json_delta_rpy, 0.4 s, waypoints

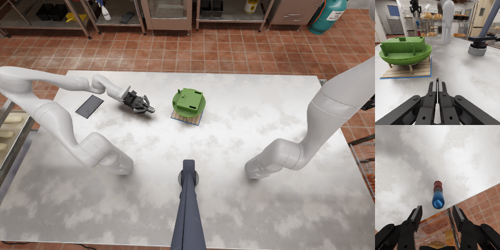R 295 -692 268, 0 1 -100, 87 -50 0, 60. L 360 224 66, -34 -91 -25, -94 35 1, 2. Camera -98 2 805, 44 1 -90, 3 -100 0

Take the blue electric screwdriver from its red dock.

{"right": {"position": {"x": -1.5, "y": -2.4, "z": -10.5}, "rotation": {"roll": -0.3, "pitch": -0.2, "yaw": 0.0}}, "left": {"position": {"x": 0.1, "y": -0.1, "z": 0.0}, "rotation": {"roll": 0.9, "pitch": -0.2, "yaw": 0.2}, "grip": 0.00}}
